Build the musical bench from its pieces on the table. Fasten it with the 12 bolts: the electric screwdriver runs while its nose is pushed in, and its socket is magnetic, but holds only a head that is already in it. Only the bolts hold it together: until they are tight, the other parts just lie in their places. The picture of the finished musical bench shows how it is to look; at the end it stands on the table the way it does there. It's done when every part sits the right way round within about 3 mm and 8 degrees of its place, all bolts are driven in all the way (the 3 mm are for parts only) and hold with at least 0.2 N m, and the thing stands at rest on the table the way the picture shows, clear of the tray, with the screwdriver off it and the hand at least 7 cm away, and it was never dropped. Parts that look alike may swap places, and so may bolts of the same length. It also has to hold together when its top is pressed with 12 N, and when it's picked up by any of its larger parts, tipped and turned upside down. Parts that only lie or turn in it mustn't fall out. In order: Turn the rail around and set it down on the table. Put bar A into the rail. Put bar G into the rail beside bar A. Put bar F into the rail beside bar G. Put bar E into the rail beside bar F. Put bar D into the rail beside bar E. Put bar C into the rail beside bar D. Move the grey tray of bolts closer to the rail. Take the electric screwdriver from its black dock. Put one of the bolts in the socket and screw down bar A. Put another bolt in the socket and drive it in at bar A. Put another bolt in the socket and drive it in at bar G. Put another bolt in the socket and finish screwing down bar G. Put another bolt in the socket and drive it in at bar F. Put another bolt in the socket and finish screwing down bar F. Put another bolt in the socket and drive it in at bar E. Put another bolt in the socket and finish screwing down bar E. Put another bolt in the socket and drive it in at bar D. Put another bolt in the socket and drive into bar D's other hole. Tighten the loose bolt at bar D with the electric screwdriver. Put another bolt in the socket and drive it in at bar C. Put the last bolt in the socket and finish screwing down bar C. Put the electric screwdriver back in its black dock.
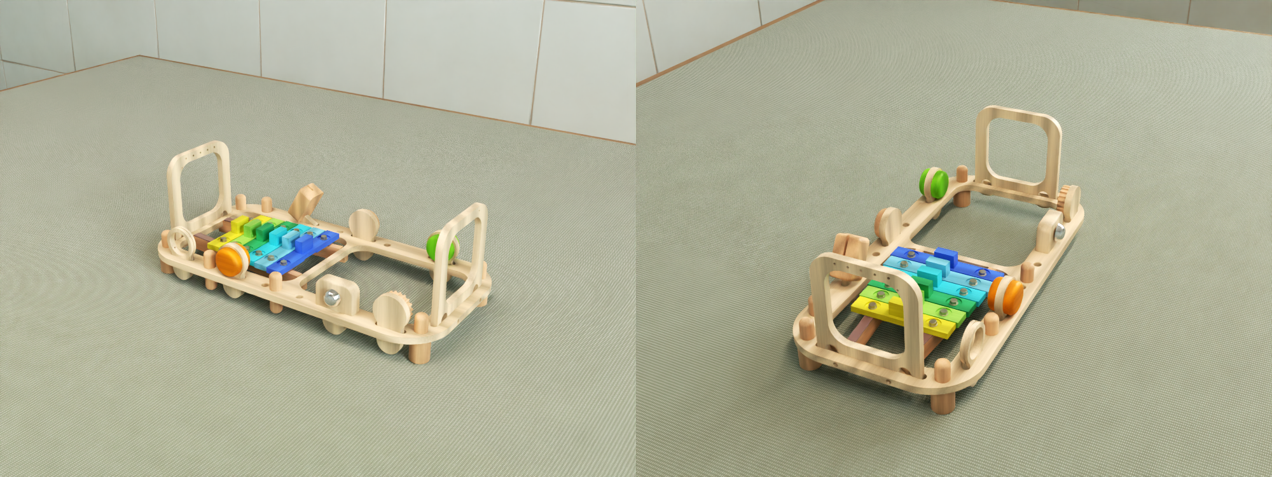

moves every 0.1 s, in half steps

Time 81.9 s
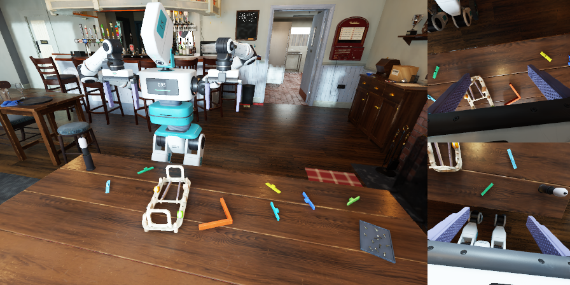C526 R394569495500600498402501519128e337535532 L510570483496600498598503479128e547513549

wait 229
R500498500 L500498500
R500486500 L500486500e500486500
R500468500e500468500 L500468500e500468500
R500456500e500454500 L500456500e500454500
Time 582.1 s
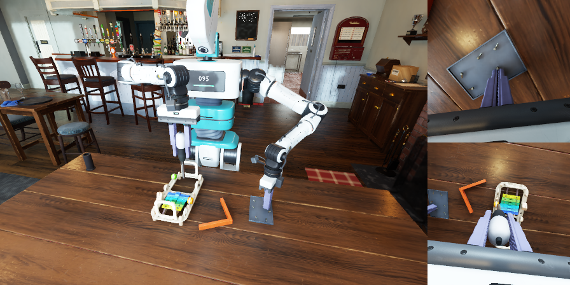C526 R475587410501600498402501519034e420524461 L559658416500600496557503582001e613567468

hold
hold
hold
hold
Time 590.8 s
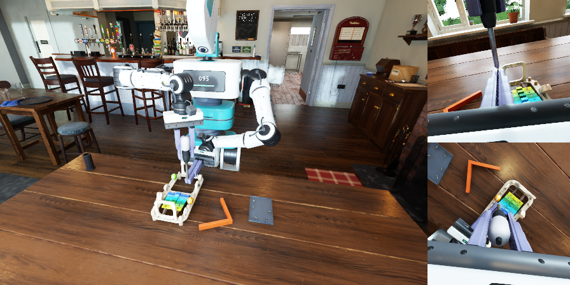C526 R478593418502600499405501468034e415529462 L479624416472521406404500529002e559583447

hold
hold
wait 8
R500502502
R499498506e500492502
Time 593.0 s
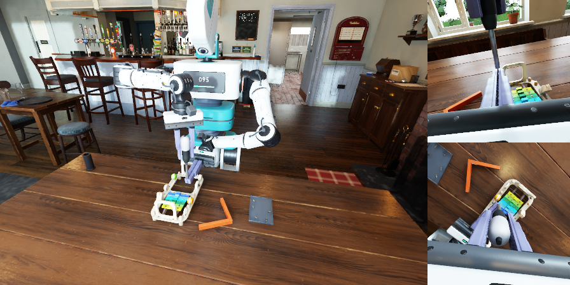C526 R477593419502600499405501468034e415528462 L478623416472521406404501529002e559583447

R500500502
hold
hold
R500504502 L500502500
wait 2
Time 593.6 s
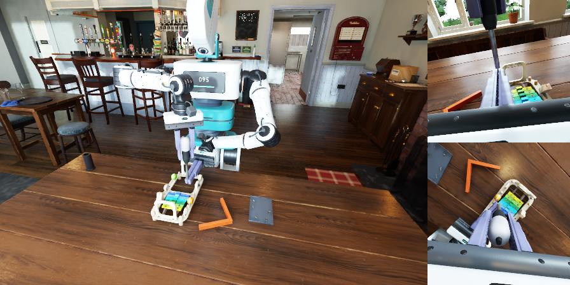C526 R477594419502600499405501468034e415528462 L479624416472521406404501529002e559584447

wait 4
L500500498500500500523
R500498500
R500496502
R500496502
hold
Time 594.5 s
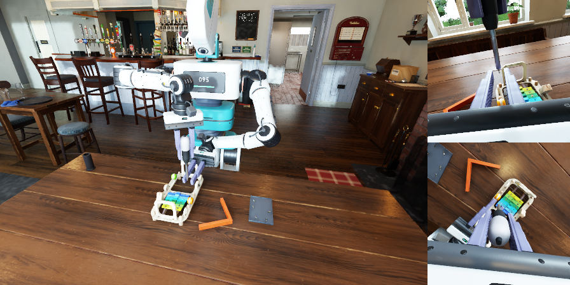C526 R477594419501600500405501468034e415528462 L479624416472521406404501529025e559583447

hold
hold
hold
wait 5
R498496498 L501498508
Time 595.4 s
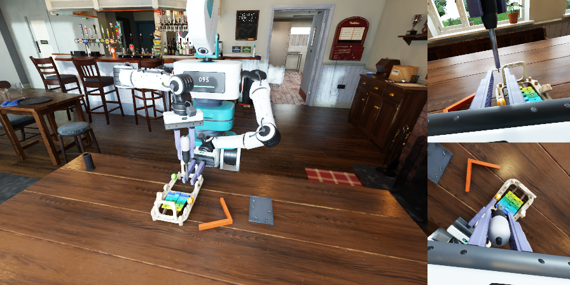C526 R477594419501600499405501468034e415528462 L479624416472521406404501529025e559584447

R493494493500504500500 L504496525502500498500
R483496495500510500500 L499502538515498496500e503524517
R467510502498522500500 L479518537538492490500
R450524509498536500500 L464530530555490485500
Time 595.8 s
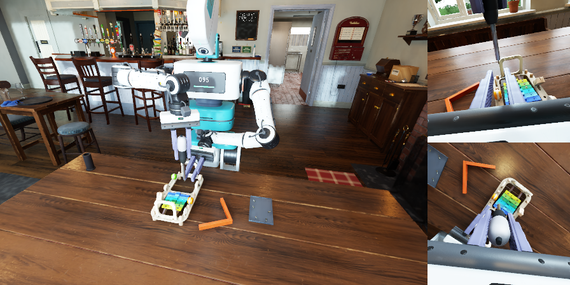C526 R473594418501600499403501477034e412529463 L477626423476535410404500526025e558587449

R431534510500546500500 L456534529562490484500
R429540512502550500500 L460538530560490484500
R441544512502544500500e451514522 L469544529551492487500
R459548511502530500500 L478550523538494490500
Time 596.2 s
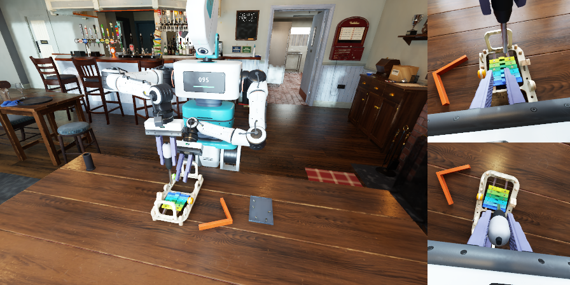C526 R459603420501600499401501512034e399533468 L469635430488573432402502519025e547589451

R479552506500514500500 L488556512
R491554503500504500500 L495558505504500501500
R498550502 L499552504
R498540502 L502542502
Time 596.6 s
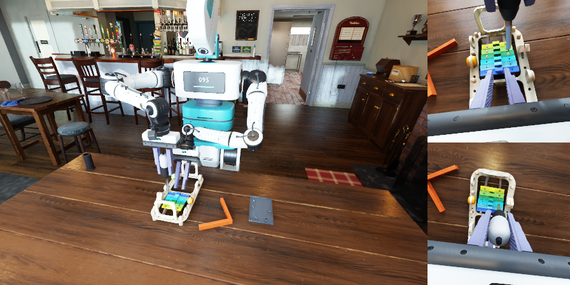C526 R456615421501600499402501519034e397539468 L467647432491578439402502518025e546593454

R498526500 L500526500
R498514500 L498512500
R500508500 L498506500
R502508500 L500506500
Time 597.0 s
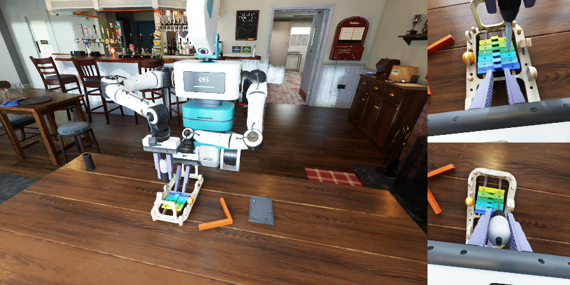C526 R455620421501600499402501519034e397541468 L467651432490578438402502518025e546594455

L500508500
R500500500
hold
L500510500
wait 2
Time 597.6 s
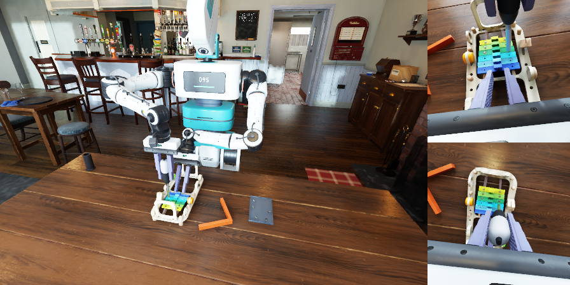C526 R456620422501600499402501519034e397541468 L467651432490578438402502518025e546594455

hold
hold
hold
hold
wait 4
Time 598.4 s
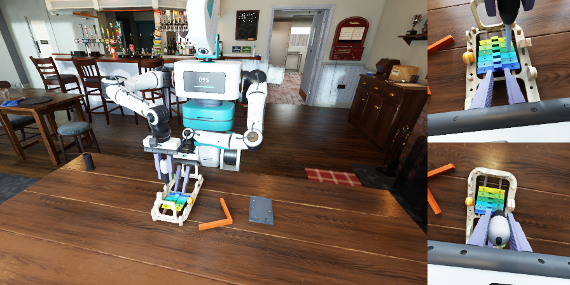C526 R456620422501600499402501519034e397541468 L467651432490578438402502518025e546594455

hold
hold
hold
hold
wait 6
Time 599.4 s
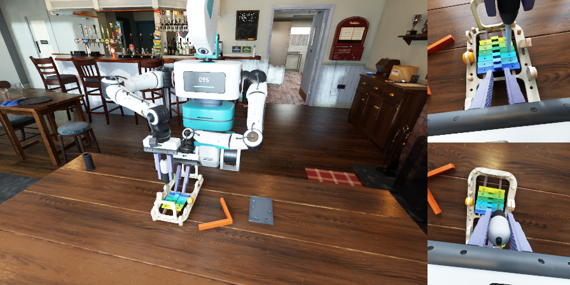C526 R456620422501600499402501519034e397541468 L467651432490578438402502518025e546594455

hold
hold
hold
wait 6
R499500504
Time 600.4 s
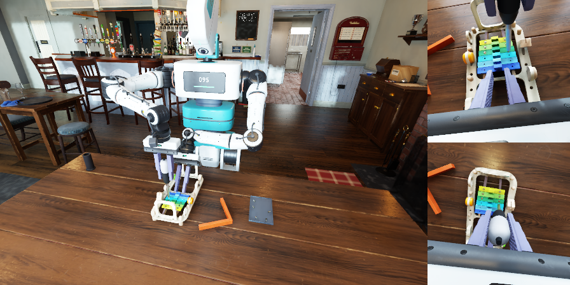C526 R456620422501600499402501519034e397541468 L467651432490578438402502518025e546594455

R501502508
R501504506
R500504502
R498502502
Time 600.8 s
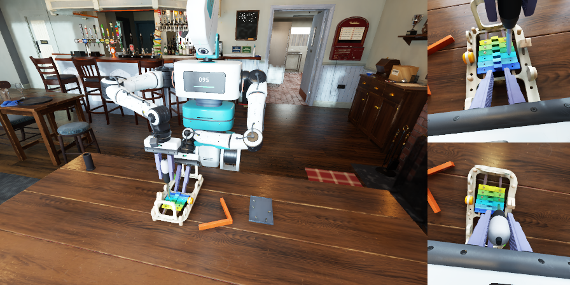C526 R456621423501600499402501519034e397542469 L467651432490578438402502518025e546594455

R498502500
hold
R500502500
R500502500
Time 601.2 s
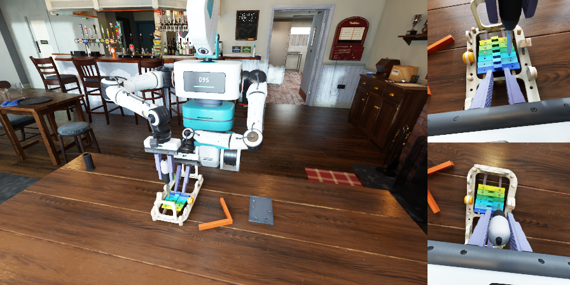C526 R456622423501600499402501519034e396542469 L467651432490578438402502518025e546594455

R500502500e502494498
hold
hold
hold
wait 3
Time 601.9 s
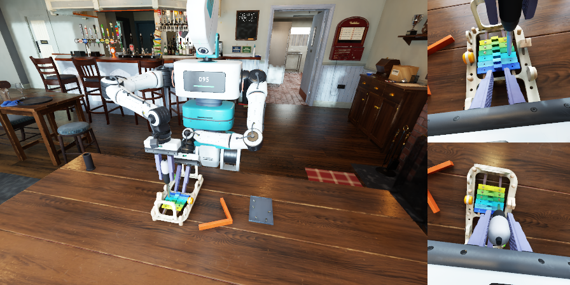C526 R456622423501600499402501519034e397541469 L467651432490578438402502518025e546593455

R500500498
R500502498
hold
R498504500
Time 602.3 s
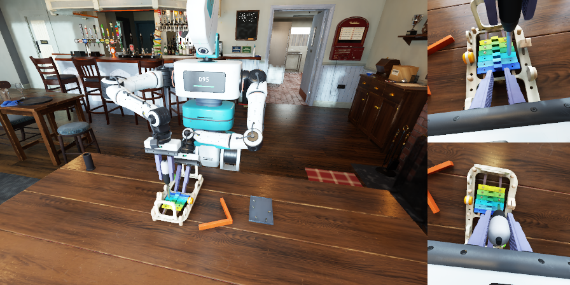C526 R456623423501600499402501519034e397542469 L467651432490578438402502518025e546593455

hold
R498502500
R500502500
hold
R500502500
R500502500500500500500
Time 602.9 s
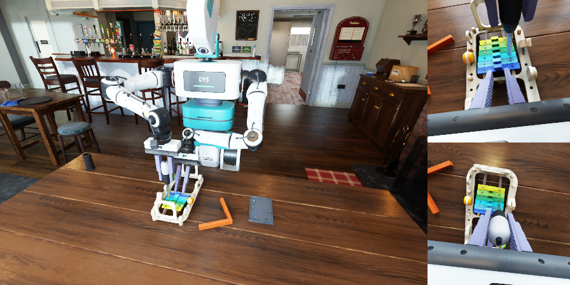C526 R456623423501600498402501519034e397542469 L467651432490578438402502518025e546593455

hold
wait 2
R498504500
R498506498
R498508498
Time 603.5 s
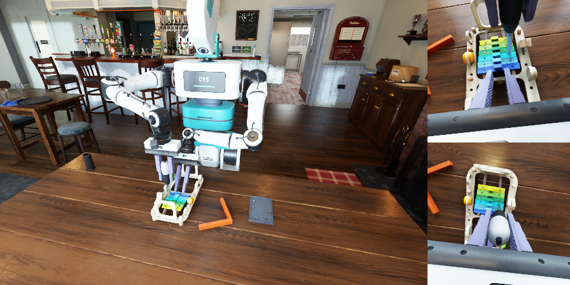C526 R456623423501600498402501519034e397542469 L467651432490578438402502518025e546593455

R500508498
R500510500
hold
hold
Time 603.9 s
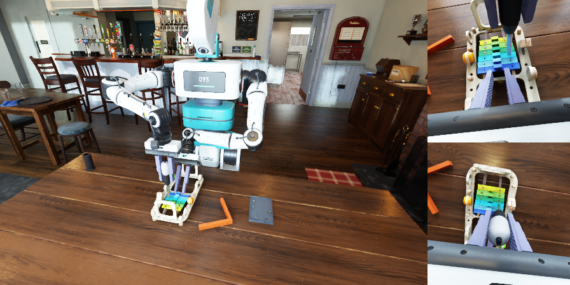C526 R456624423501600498402501519034e397542469 L467651432490578438402502518025e546593455

hold
R498510500
hold
R500508500
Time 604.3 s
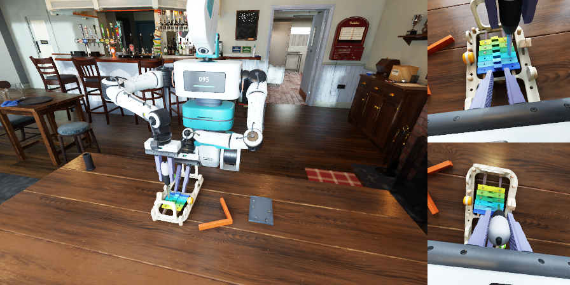C526 R456624423501600498402501519034e397542469 L467651432490578438402502518025e546593455

hold
hold
hold
hold
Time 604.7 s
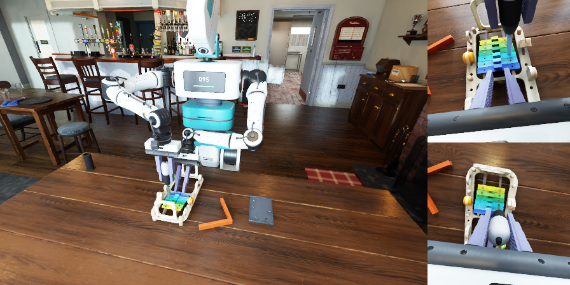C526 R456624423500600498402501519034e397542469 L467651432490578438402502518025e546593455

hold
R498508500
hold
hold
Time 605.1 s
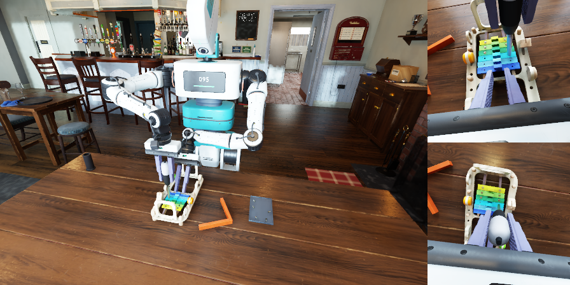C526 R456624423501600498402501519034e397542469 L467651432490578438402502518025e546593455

hold
hold
hold
hold
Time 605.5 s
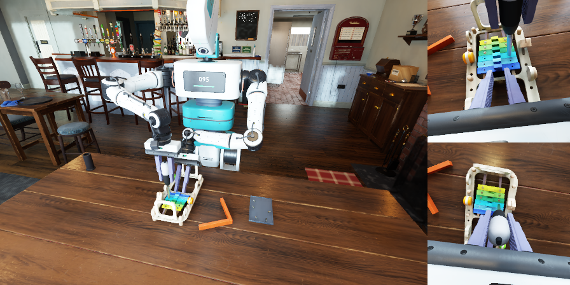C526 R456624423501600498402501519034e397542469 L467651432490578438402502518025e546593455

hold
hold
hold
hold
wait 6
